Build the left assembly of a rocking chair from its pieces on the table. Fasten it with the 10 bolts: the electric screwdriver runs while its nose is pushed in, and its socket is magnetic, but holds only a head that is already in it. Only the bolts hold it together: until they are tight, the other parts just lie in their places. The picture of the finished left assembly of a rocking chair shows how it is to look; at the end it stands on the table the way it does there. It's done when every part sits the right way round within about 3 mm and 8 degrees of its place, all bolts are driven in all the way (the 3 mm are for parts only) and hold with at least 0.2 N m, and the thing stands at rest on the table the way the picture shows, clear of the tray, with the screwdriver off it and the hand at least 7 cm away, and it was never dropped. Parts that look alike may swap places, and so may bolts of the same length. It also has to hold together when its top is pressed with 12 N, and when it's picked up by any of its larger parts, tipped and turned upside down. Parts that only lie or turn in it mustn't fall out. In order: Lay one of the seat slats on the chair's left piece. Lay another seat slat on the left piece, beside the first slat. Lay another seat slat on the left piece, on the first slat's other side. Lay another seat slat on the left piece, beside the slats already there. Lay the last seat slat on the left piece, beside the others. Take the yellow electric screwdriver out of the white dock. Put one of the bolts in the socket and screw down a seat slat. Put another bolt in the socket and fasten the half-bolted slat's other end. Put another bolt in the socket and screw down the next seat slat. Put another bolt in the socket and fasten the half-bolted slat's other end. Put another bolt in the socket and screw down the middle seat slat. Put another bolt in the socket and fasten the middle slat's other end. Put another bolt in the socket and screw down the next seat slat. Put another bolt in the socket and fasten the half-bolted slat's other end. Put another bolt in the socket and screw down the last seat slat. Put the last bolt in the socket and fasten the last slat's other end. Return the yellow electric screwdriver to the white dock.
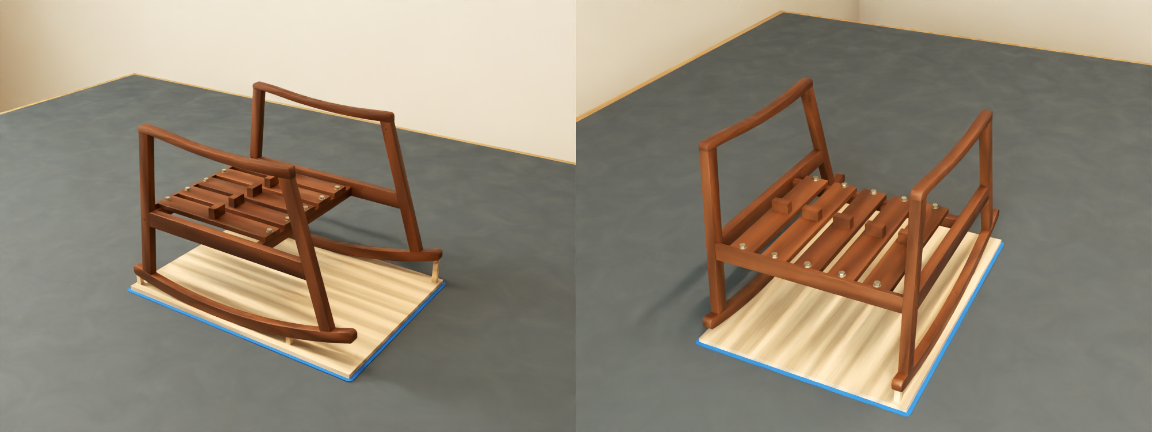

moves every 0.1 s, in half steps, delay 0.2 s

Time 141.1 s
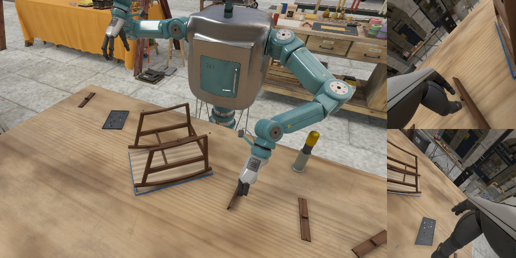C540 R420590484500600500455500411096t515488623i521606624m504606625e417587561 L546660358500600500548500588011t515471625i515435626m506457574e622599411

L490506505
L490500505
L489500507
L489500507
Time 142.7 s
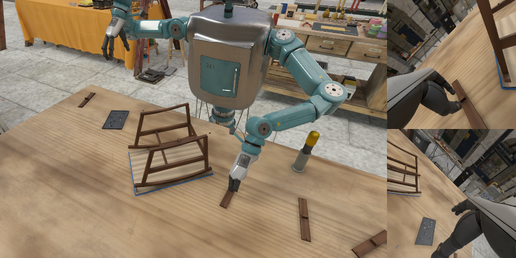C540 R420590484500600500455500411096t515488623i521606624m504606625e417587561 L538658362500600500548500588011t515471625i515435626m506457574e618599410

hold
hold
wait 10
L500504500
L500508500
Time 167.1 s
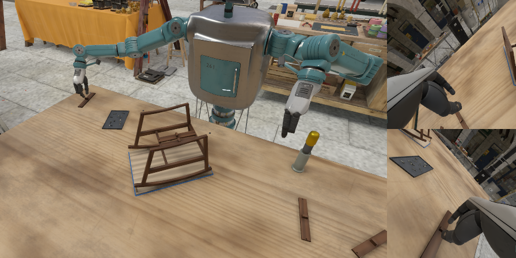C540 R352658510501600500486500401011t515528625i515565625m506544574e420608551 L567597365500600500545500589012t515472625i515435626m507456574e639575418

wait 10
R500504500
R498508499
R498508499499500502500
R498508499
R500508500
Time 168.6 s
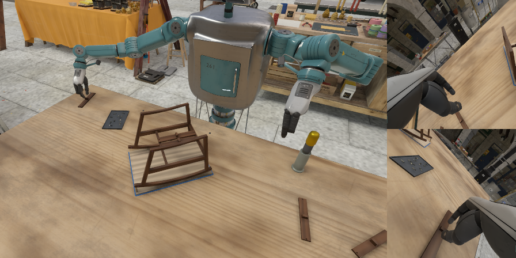C540 R352659510501600500486500401011t515528625i515565625m506544574e420608550 L567597365500600500545500589012t515472625i515435626m507456574e639575418

R500510500
R498510499
R498508499
R500508500
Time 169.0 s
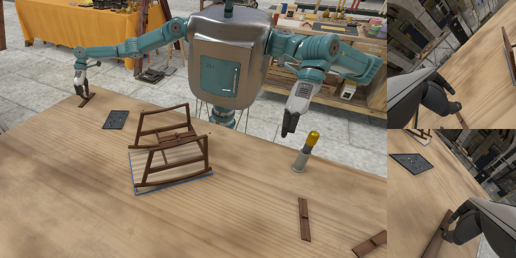C540 R351661510500600500486500401011t515528625i515565625m506544574e420609550 L567597365500600500545500589012t515472625i515435626m507456574e639575418

R502508501
R502508501
R500508500
R500506500
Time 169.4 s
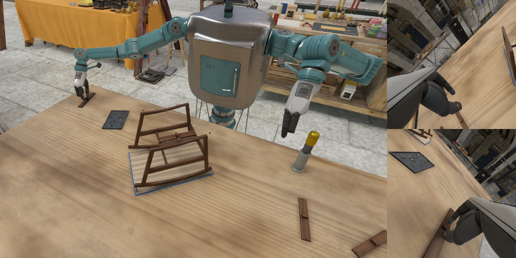C540 R351663510500600500486500401011t515528625i515565625m506544574e420610549 L567597365500600500545500589012t515472625i515435626m507456574e639575418

R500504500
R500500500
hold
hold
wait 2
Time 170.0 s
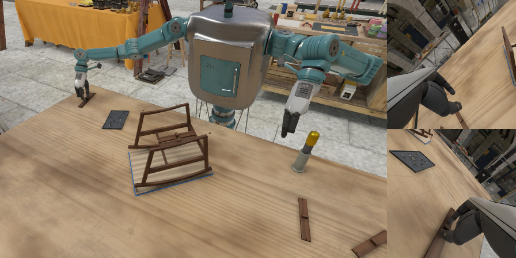C540 R351664510500600500486500401011t515528625i515565625m506544574e420610549 L567597365500600500545500589012t515472625i515435626m507456574e639575418

hold
Rt500506500i500496500
hold
Rt499506500i500496500
Rt500506499i501495500
Rt500505499
Rt500505500i500495500
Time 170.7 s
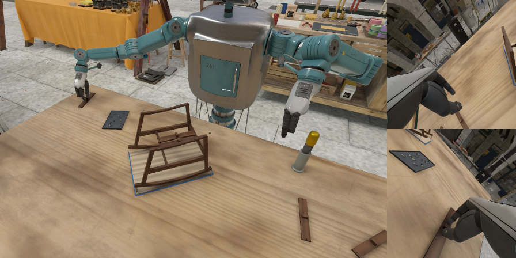C540 R351664510500600500486500401002t515535625i516560625m506544574e420610549 L567597365500600500545500589012t515472625i515435626m507456574e639575418

Ri500495500
Rt500501499i500498499
Rt501504498i501495498m500500498
Ri501496498m500500497
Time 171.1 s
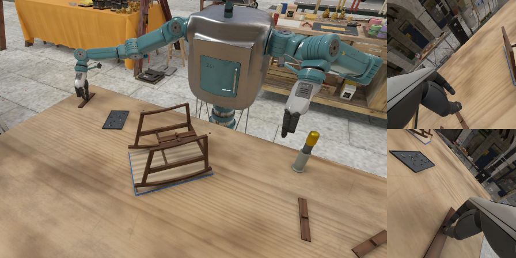C540 R351663510500600500486500401000t515537625i516557626m506544574e420610549 L567597365500600500545500589012t515472625i515435626m507456574e639575418

Rt500506498i501494498m500500497
Rm500500497
Ri501495499m500500497
Rm500500497
Rm500500497
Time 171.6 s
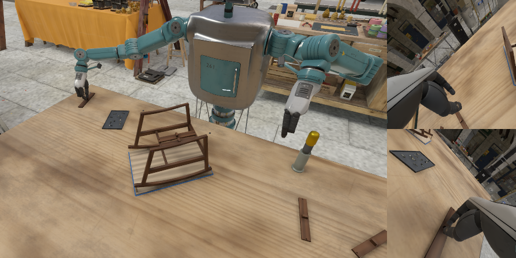C540 R351664510500600500486500401000t515538624i516557625m506544570e420610549 L567597365500600500545500589012t515472625i515435626m507456574e639575418

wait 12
Rt501506498
hold
Rt501506499
hold
hold
hold
hold
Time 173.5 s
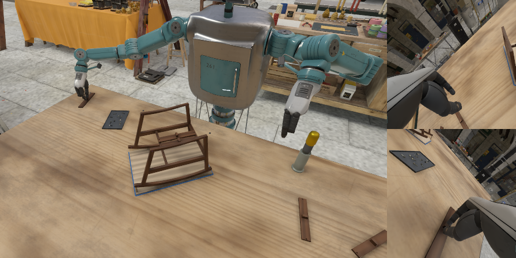C540 R351664510500600500486500401000t515538625i516557626m506544567e420610549 L567597365500600500545500589012t515472625i515435626m507456574e639575418

Ri500494498
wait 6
R501496498
R506482496
R517468489500502500500
R540462474500508500500
R562460459500512500500
